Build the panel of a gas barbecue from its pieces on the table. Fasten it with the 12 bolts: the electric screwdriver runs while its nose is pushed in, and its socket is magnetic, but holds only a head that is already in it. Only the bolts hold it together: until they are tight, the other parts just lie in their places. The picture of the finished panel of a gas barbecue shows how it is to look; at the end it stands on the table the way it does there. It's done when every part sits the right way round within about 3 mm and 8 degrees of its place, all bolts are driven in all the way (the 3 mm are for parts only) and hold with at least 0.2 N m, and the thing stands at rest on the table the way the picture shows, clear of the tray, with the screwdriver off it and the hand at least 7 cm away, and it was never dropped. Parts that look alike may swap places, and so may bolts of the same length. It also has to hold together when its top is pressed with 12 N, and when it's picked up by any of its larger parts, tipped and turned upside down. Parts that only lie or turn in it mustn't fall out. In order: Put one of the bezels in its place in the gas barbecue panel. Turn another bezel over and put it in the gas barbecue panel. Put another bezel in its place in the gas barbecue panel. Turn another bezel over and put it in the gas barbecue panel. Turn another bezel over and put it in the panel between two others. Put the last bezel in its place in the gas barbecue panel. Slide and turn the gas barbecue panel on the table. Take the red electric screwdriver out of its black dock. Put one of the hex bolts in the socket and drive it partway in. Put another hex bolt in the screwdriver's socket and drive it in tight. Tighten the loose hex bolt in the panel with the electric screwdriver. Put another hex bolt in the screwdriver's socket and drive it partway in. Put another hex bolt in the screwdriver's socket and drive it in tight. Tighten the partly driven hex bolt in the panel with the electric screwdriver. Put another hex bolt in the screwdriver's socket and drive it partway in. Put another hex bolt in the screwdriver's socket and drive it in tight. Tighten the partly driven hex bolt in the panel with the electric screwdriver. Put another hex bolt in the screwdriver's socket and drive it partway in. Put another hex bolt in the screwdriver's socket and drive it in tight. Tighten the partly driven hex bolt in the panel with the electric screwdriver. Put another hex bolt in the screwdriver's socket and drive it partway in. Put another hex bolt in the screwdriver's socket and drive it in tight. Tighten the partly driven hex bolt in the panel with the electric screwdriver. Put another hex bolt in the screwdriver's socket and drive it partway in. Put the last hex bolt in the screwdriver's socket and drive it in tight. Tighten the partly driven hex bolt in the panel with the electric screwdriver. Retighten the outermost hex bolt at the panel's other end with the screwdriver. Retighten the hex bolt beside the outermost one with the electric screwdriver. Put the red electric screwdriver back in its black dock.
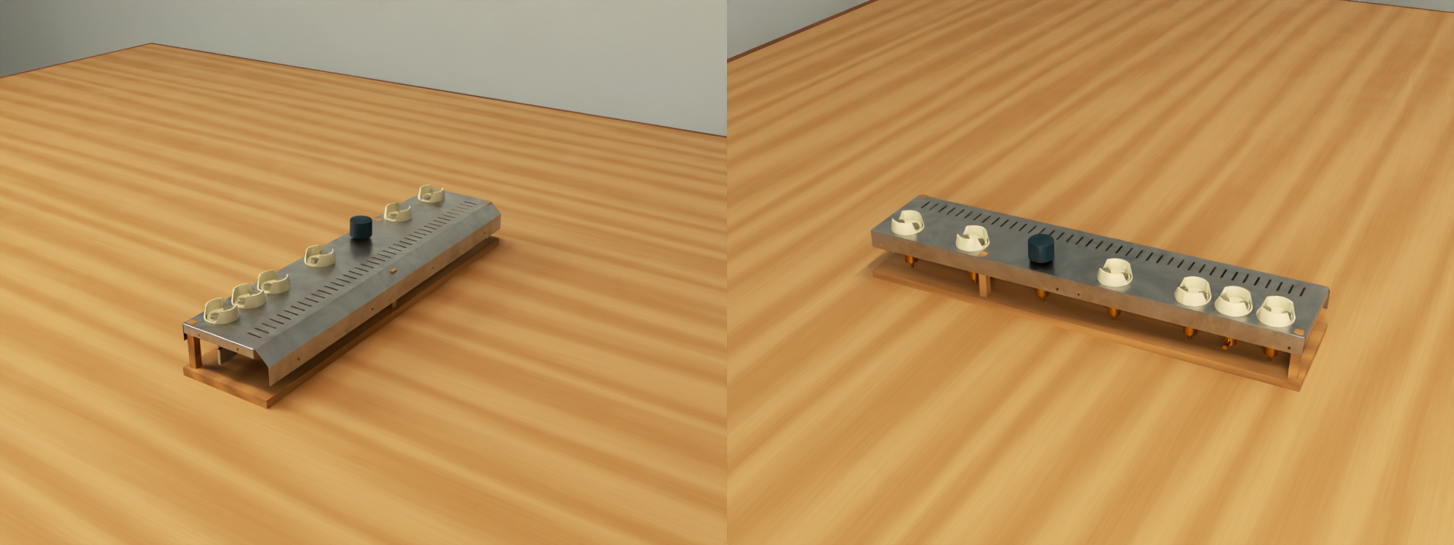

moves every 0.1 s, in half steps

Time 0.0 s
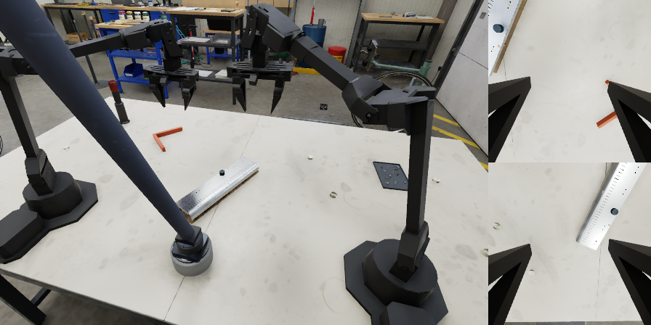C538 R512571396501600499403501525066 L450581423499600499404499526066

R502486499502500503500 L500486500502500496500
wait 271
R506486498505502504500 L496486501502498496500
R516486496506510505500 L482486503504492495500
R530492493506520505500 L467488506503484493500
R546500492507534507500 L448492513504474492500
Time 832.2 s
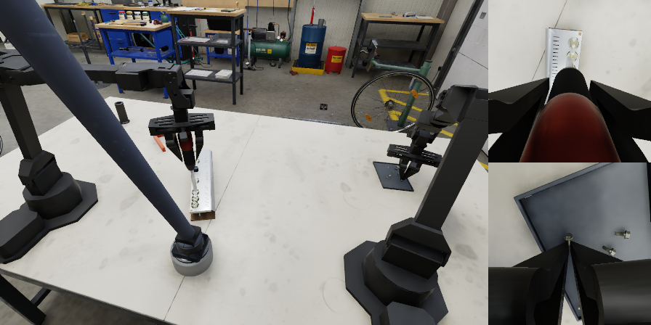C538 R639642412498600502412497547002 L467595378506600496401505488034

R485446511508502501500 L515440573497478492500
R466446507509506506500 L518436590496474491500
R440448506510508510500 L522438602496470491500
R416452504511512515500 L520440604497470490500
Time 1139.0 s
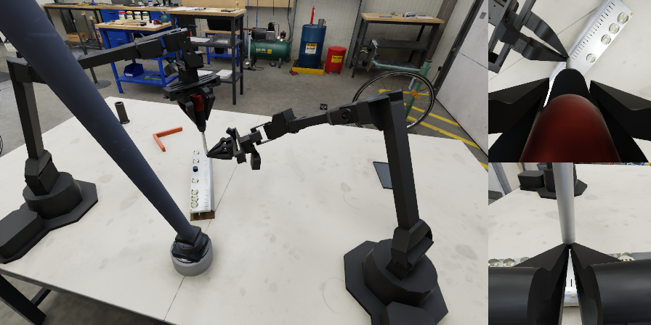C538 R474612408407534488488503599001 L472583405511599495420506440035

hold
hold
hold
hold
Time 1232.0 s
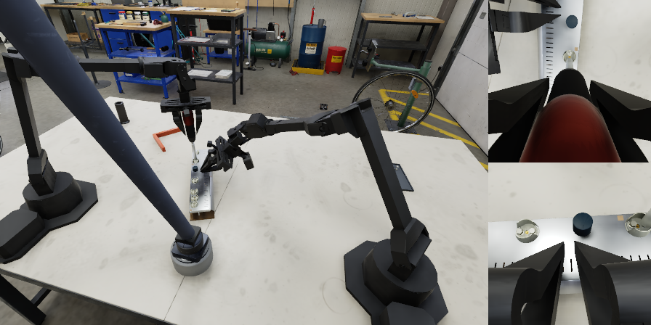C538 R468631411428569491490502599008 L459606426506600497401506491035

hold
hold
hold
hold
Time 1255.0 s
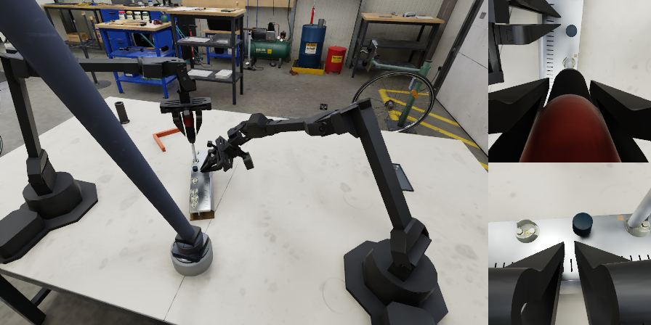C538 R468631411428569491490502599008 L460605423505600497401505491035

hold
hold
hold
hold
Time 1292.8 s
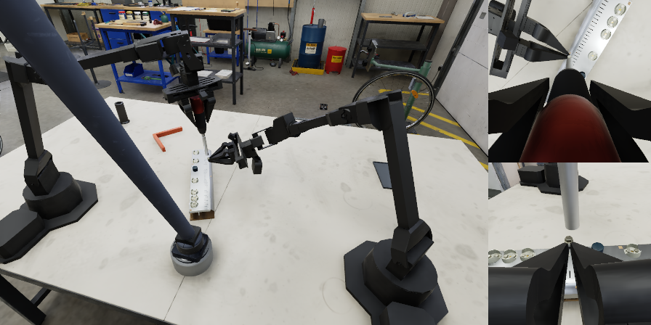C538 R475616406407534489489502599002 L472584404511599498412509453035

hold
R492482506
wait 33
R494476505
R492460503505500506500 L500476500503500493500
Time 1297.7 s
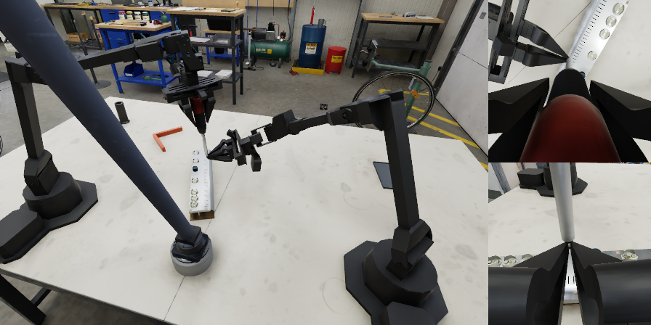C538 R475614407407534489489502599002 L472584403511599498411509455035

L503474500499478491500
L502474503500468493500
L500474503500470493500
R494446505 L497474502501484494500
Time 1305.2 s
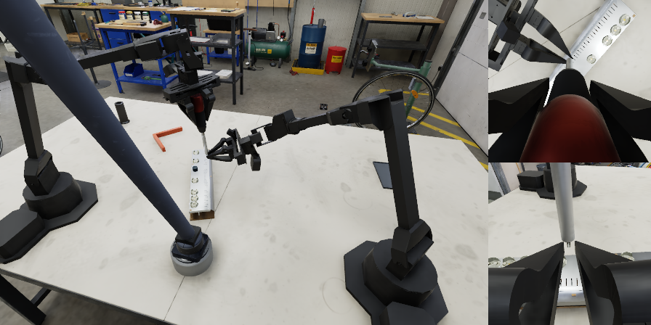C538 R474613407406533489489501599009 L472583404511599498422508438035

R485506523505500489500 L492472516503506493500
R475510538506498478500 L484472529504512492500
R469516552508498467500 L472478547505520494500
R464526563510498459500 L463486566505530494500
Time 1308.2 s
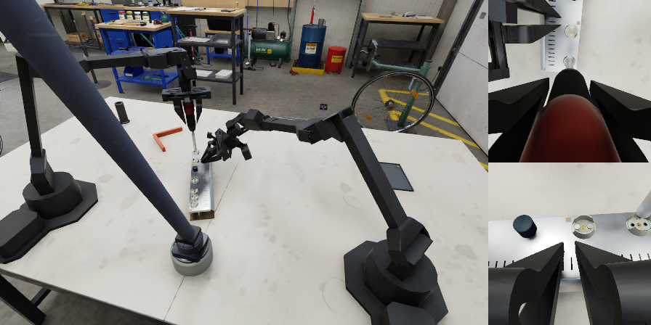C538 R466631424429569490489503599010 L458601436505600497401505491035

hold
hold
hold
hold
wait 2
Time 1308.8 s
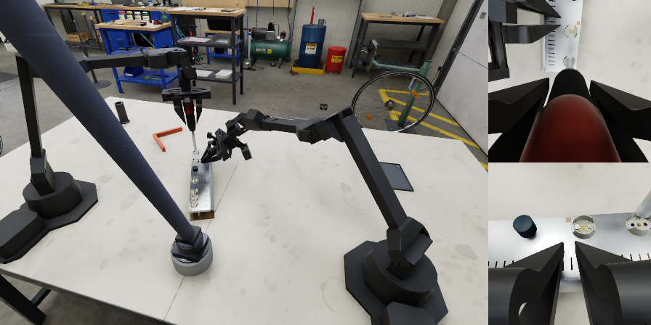C538 R466631424429569490489503599009 L458601436505600497401505491035

hold
hold
hold
hold
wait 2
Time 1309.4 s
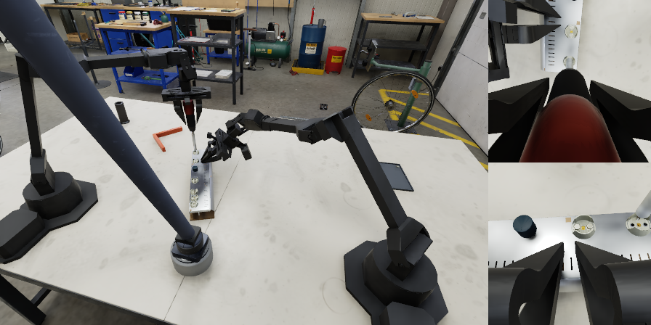C538 R466631424429569490489503599010 L458601436505600497401505491035

hold
L501490502
L501490502504500495500
hold
L503486500
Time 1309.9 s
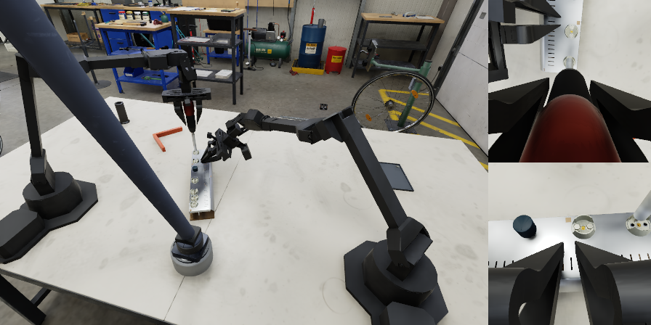C538 R466631424429569490489503599010 L458602436505600497401505491035

L502482499503500493500
hold
hold
hold
hold
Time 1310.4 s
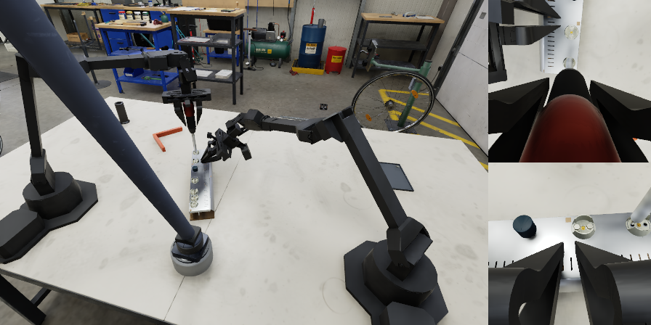C538 R466631424428569490489503599010 L458603436505600496401505491035

L501476502
hold
hold
hold
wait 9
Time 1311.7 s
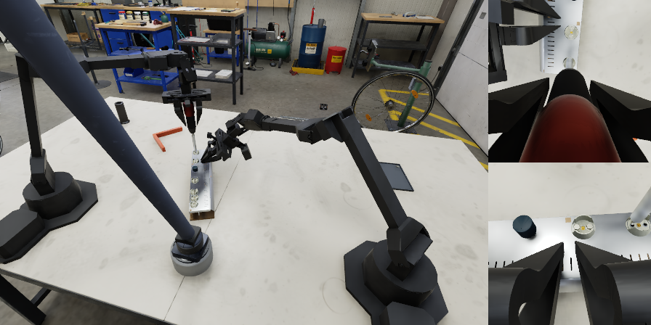C538 R466631424428569490489502599010 L458603436505600496401505491035

hold
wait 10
L501478504
L499478506
hold
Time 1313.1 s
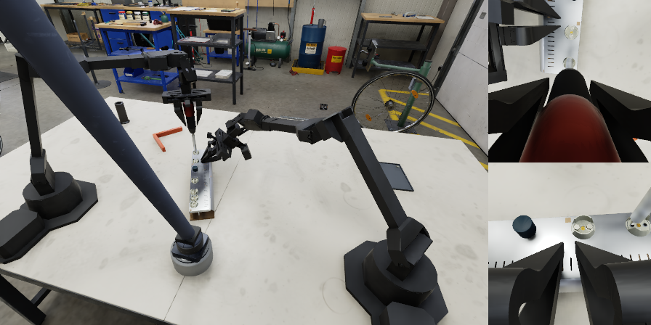C538 R466631424428569490489502599010 L458603436505600496401505491035

hold
hold
hold
hold
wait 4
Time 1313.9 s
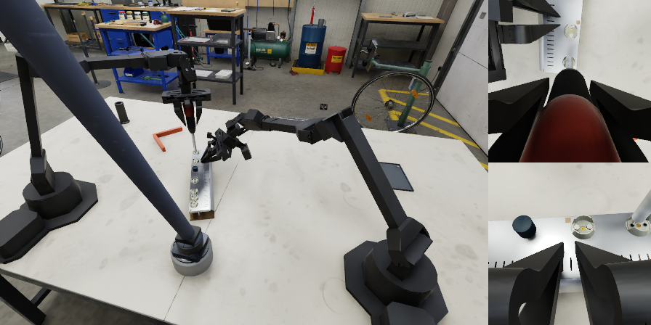C538 R466631424428569490489502599010 L458603436505600496401505491035

hold
hold
hold
hold
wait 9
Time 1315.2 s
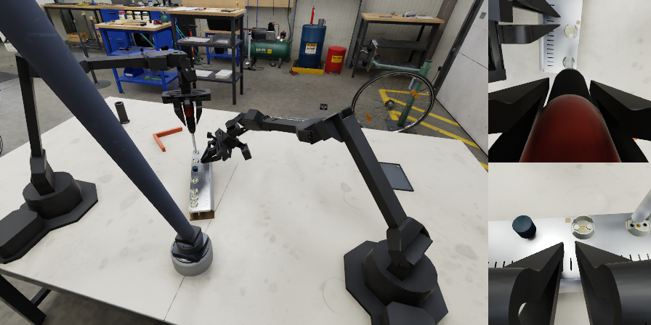C538 R466631424428569490489502599010 L458603436505600496401505491035

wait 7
L503478500
L504480499
L503480498
L503480498
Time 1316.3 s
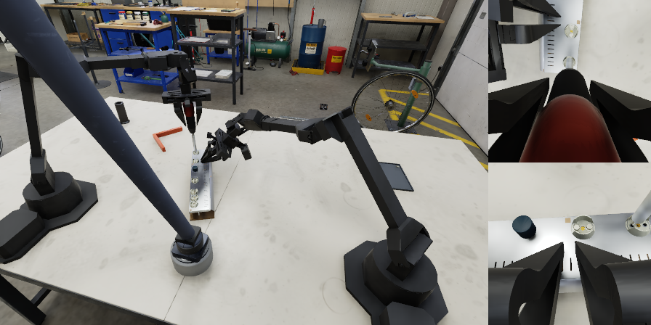C538 R466631424428569490489502599010 L458603436506600496401505491035

hold
hold
hold
hold
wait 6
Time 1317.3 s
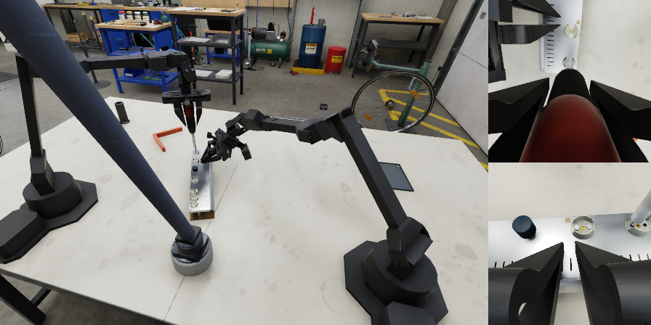C538 R466631424428569490489502599010 L458603436506600496401505491035

hold
hold
hold
hold
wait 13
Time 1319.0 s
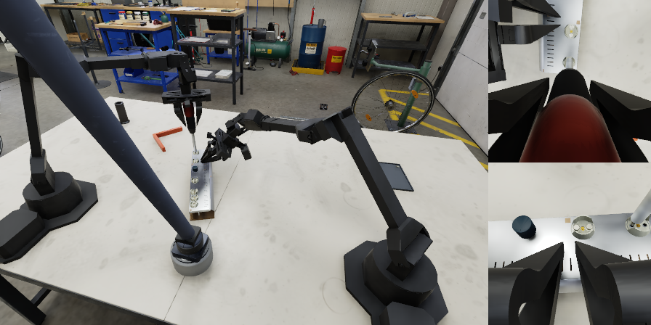C538 R466631424428569490489502599010 L458603436506600496401505491035

L503480498
L503482500
L503486500
hold
hold
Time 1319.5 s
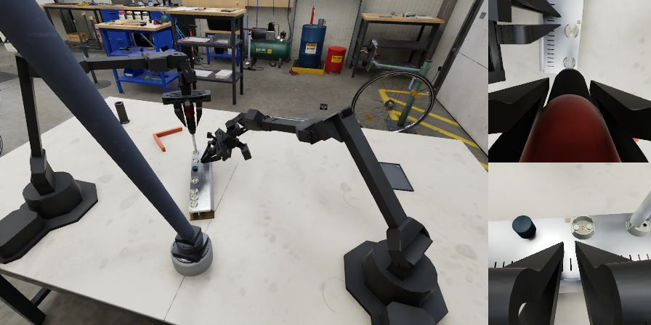C538 R466631424428569490489502599010 L458604436506600497401505491035

hold
hold
hold
hold
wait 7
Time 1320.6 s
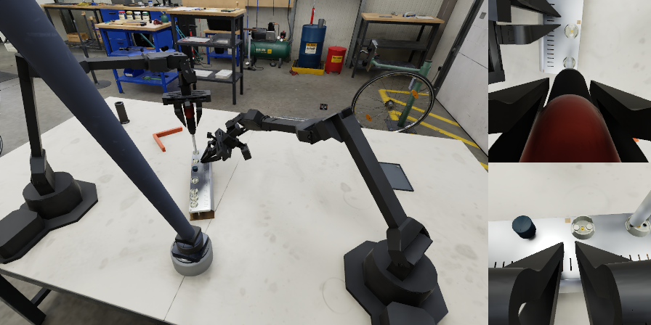C538 R466631424428569490489502599010 L458604436506600497401505491035

hold
hold
hold
hold
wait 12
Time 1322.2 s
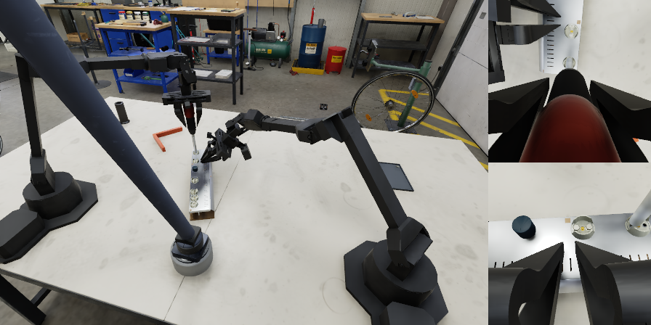C538 R466631424428569490489502599010 L458604436506600496401505491035

L501480502
L500484503
L500486503
hold
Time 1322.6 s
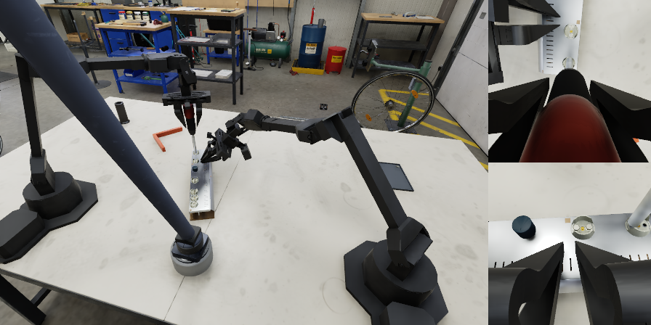C538 R466631424428569490489502599010 L458605436506600496401505491035

L501482504
hold
hold
hold
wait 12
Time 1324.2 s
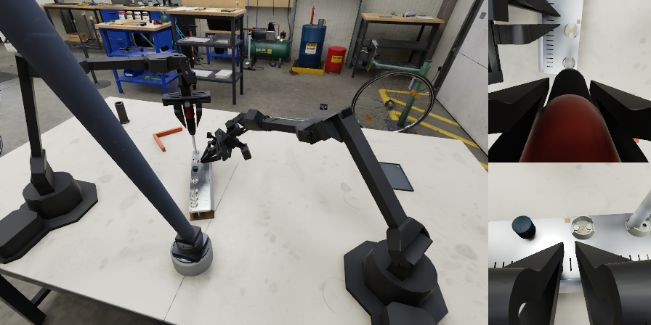C538 R466631424428569490489502599010 L458605437506600496401505491035

hold
hold
hold
hold
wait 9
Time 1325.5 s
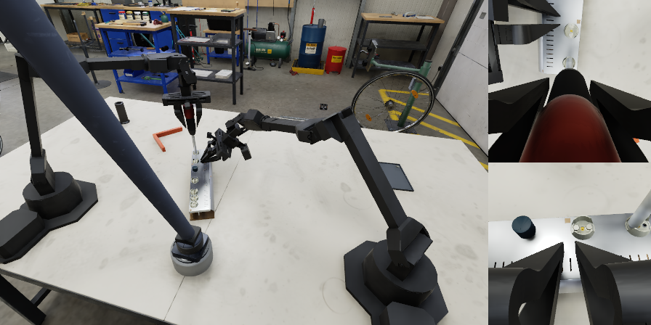C538 R466631424428569490489502599010 L458605437506600496401505491035

R497492502 L500484503
R498502501502500499500 L501492502500500497500
R502512499500498497500 L501500502500500500500
R503522498499498496500 L500510500498500501500
R506530498498498494500 L500516497498500504500
L500516497
R506532498
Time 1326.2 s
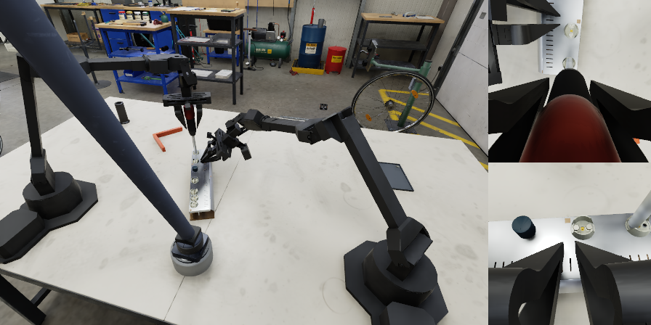C538 R466631424428569490489503599010 L458606437505600496401505491035

hold
L498510497
hold
L499500498500500500500
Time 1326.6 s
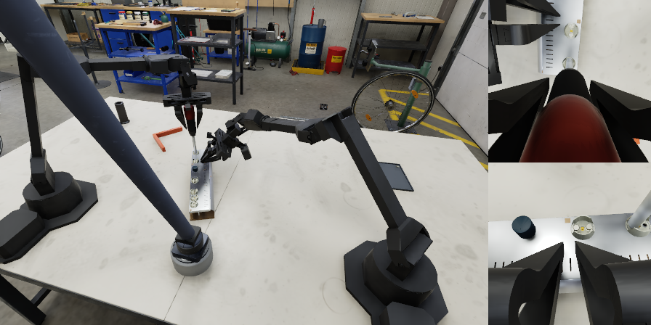C538 R466631424428569490489503599010 L458606437505600496401505491035

L502476499504500495500
L503456500506500491500
L503446500
L504442499
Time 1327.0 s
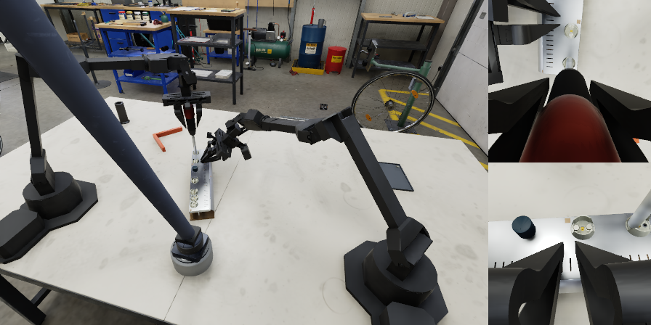C538 R466631424428569490489503599010 L458605437506600496401505491035

L503432500
L503430500506500491500
L503432500
L503436500
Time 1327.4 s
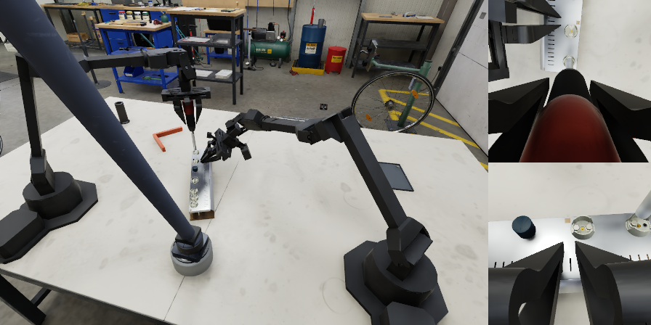C538 R466631424428569490489503599010 L458601437505600496401505491035

hold
hold
hold
hold
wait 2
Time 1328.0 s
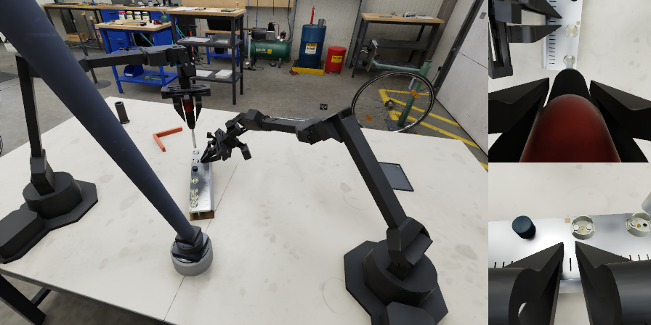C538 R466631424428569490489503599010 L458599437506600496401505491035

hold
hold
hold
hold
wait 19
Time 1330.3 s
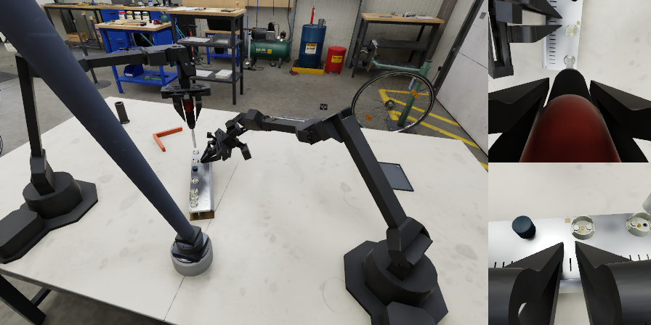C538 R466631424428569490489503599010 L458599437506600496401505491035

hold
hold
hold
hold
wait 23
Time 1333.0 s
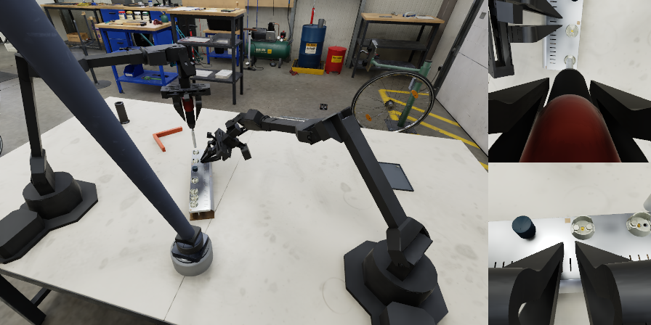C538 R466631424428569490489503599010 L458599437506600496401505491035

hold
hold
hold
hold
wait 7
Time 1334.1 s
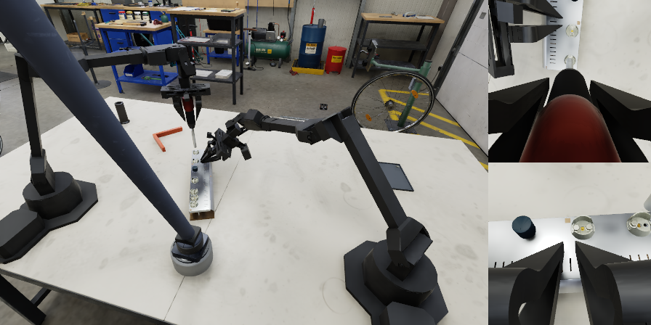C538 R466631424428569490489503599010 L458599437506600496401506491035

hold
hold
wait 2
R503520498501500494500
R496480501504500502500
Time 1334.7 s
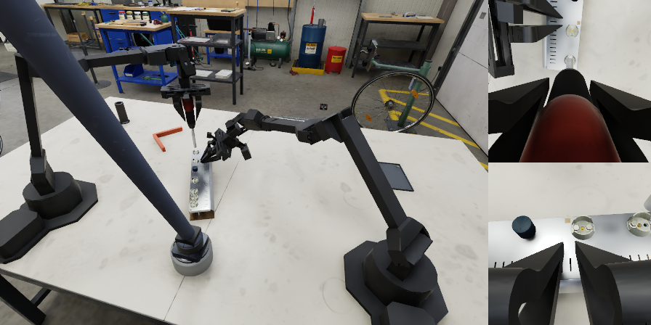C538 R466631424428569490489503599010 L458599437506600496401506491035

R491442504507500507500
R489428505509500509500
R494420505
R505414504509500506500
R523412505512502503505
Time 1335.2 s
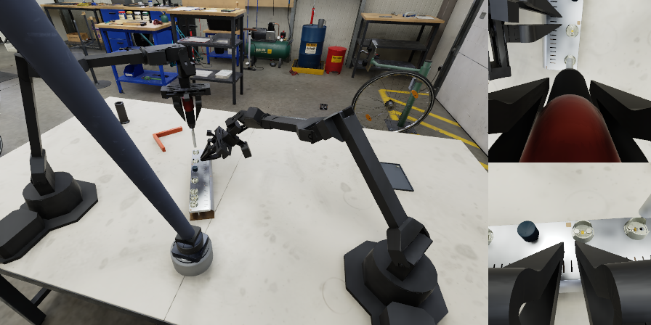C538 R466629424428569490489503599009 L458598437506600496401506491035

R546414506513504501500
R570418511515504497497
R593418517518506494500
R610420517519508492500
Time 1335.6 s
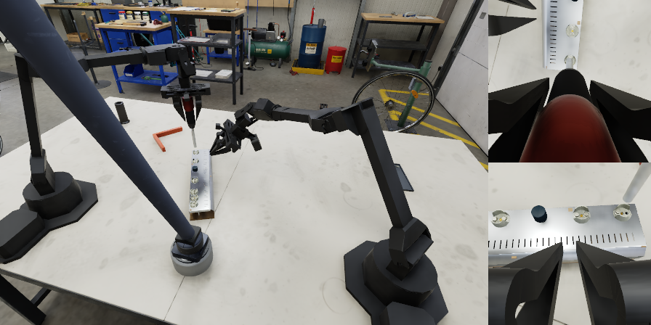C538 R475623424431572493490500599011 L458598437506600497401506491035

R624424514520508490500
R630432513519508489500
R636440511518508487500
R639446511517508486500
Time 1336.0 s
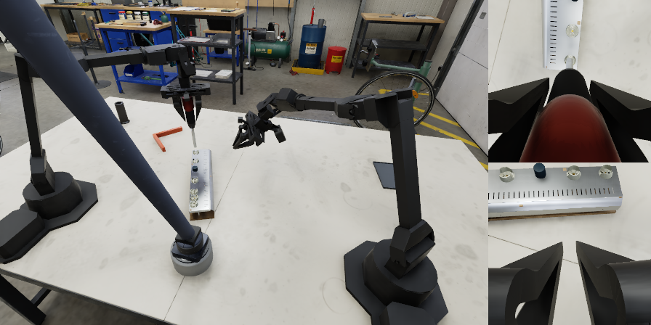C538 R498617425438578502494493600011 L458598437506600497401506491035

R641454512517508486500
R642462509516506484500
R641468507516506484500
R641474507514506482500
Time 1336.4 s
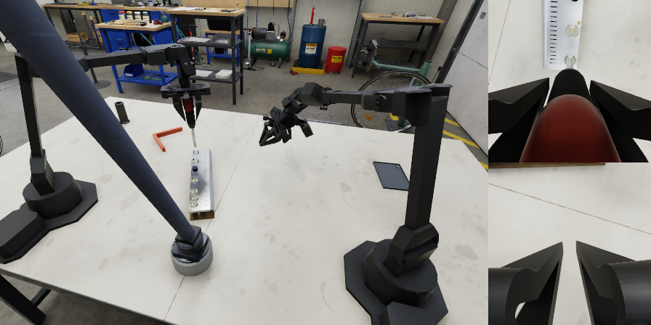C538 R520616427446584508497488599011 L458598437506600497401506491035

R641478507513506483500
R642482506512508482500
R641482504509508481500
R638484504509506481500
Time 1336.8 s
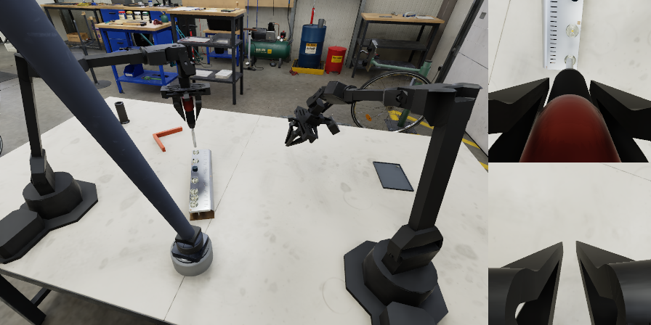C538 R542617427456589513499486599011 L458598437506600497401506491035

R638484504509506481500
R641484507508506480500
R642482506506506481500
R642482506506506481500
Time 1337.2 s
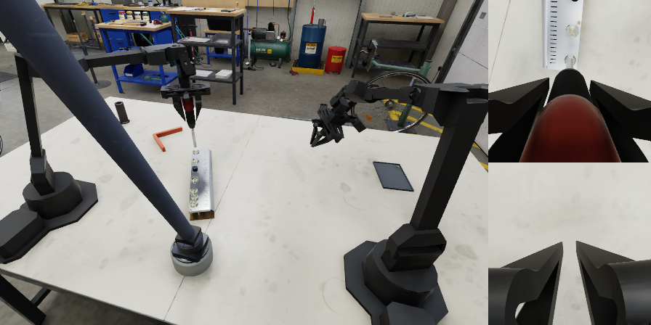C538 R564618428466593514500485599011 L458598437506600497401506491035

R642478509506506481500
R641478512505506479500
R641484512500506480500
R641494512499504481500
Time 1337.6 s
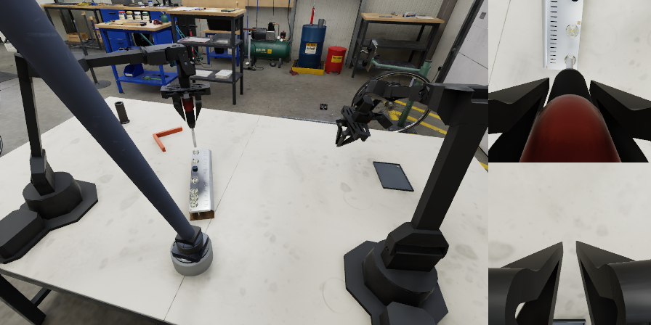C538 R586618429477596514502486599011 L458598437506600497401506491035

R642506509496504481500
R642512509494506482500
R641512512494506482500
R640514513496506484500
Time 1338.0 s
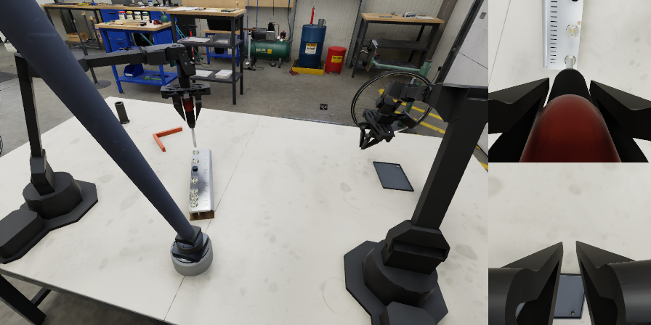C538 R608622429486599510503490599011 L458598437506600497401506491035

R639522511496506484500
R637526510496506484500
R633530510494504485500
R627532512494504485500
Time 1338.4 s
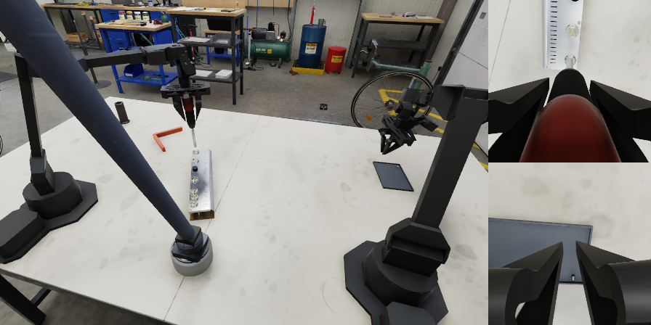C538 R629628429494600506506495600011 L458598437506600497401506491035

R611534511493504487500
R594536511496504488500
R573532509497502490500
R554526510
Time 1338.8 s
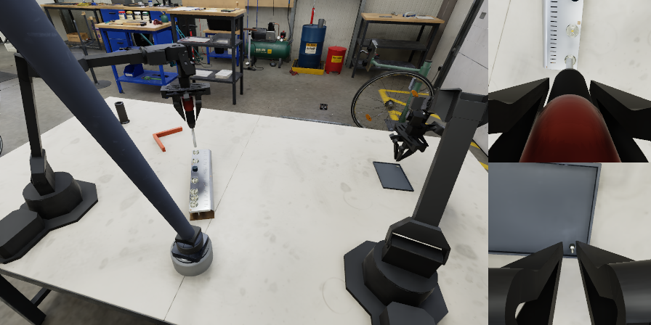C538 R643635429499600501508499600011 L458598437506600497401506491035

R535516512
R521508512504500495500
R513500511
hold
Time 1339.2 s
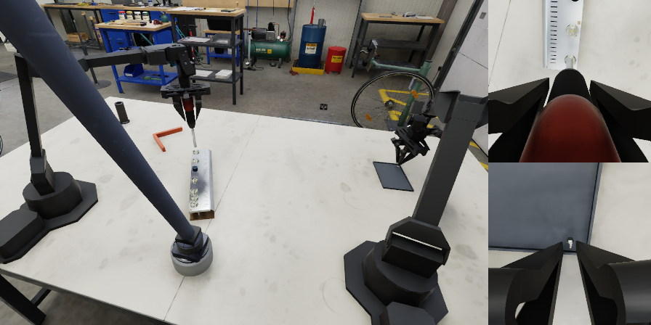C538 R646639430500600501507499600011 L458598437506600497401506491035

hold
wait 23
R505492506
R501502504502500499500
R500508503
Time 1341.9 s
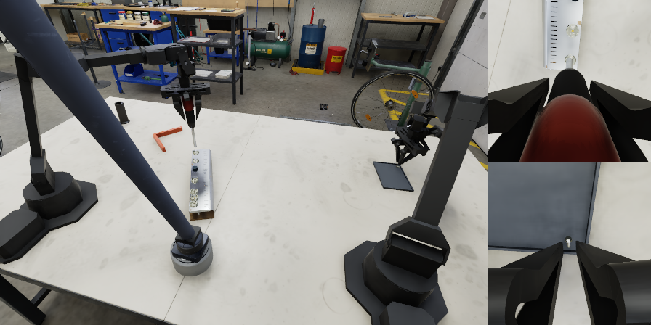C538 R646639430501600501507499600011 L458598437506600497401506491035

R500512503500500500500
R500510503
R500506503
hold
